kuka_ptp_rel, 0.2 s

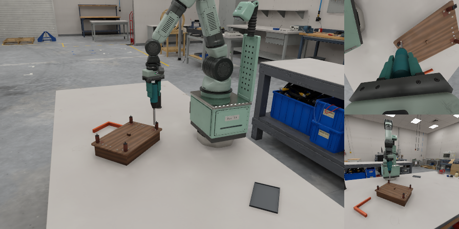R joints -2 11 -12 135 4 34 59, 312 -80 261, 0 0 -100, 96 30 0, 36. Camera 673 1123 659, -33 -87 -37, -94 35 1

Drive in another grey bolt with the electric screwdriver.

PTP_REL {A1 0.04, A2 0.41, A3 0.10, A4 0.64, A5 0.24, A6 -1.04, A7 -0.18}
GRIP(0.4)
